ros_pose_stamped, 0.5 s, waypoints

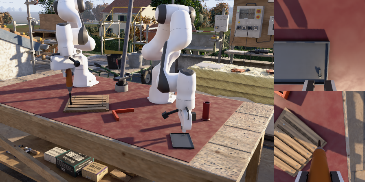R 548 26 992, 1 8 -100, 98 -17 0, 34. L 477 719 799, 1 0 -100, -85 -53 -1, 16. Camera 1625 1195 1341, -80 -52 -28, -55 84 1
right_pose: {position: {x: 0.5483, y: 0.0262, z: 0.9919}, orientation: {x: -0.766, y: -0.642, z: -0.028, w: 0.027}}
right_gripper: {position: 0.0342}
left_pose: {position: {x: 0.4767, y: 0.7190, z: 0.7993}, orientation: {x: -0.876, y: 0.482, z: -0.003, w: 0.002}}
left_gripper: {position: 0.0157}

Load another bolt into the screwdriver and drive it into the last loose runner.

right_pose: {position: {x: 0.5475, y: 0.0235, z: 0.9886}, orientation: {x: -0.766, y: -0.642, z: -0.028, w: 0.026}}
right_gripper: {position: 0.0248}
left_pose: {position: {x: 0.4771, y: 0.7196, z: 0.7866}, orientation: {x: -0.876, y: 0.482, z: -0.004, w: 0.002}}
